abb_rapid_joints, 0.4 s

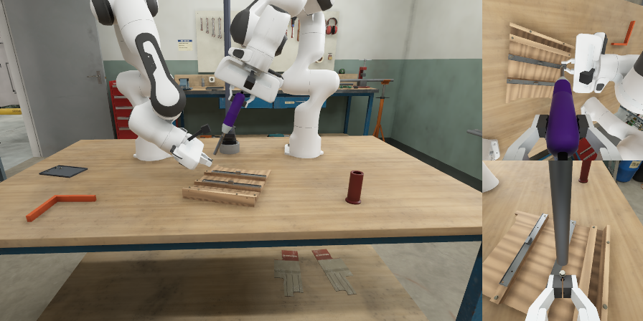R joints -12 20 37 142 94 39 25, 446 -71 866, 0 83 -56, 100 0 -1, 2. L joints 13 -12 23 139 38 43 10, 445 33 1069, 0 -42 -91, 0 -91 42, 33. Camera 1343 5 1186, -94 4 -33, 4 100 0
T_ROB_R: MoveAbsJ [-12.2,20.3,37.4,142.0,94.0,39.0,24.9], vmax, fine, tool0;
T_ROB_R: g_MoveTo 1.6;
T_ROB_L: MoveAbsJ [12.8,-12.4,22.7,139.2,37.8,43.1,9.8], vmax, fine, tool0;
T_ROB_L: g_MoveTo 33.2;

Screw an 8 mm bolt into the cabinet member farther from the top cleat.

T_ROB_R: MoveAbsJ [-12.3,19.5,37.6,142.2,93.8,39.2,25.6], vmax, fine, tool0;
T_ROB_R: g_MoveTo 3.3;
T_ROB_L: MoveAbsJ [12.9,-12.6,22.7,139.1,38.0,43.2,9.7], vmax, fine, tool0;
T_ROB_L: g_MoveTo 0.1;
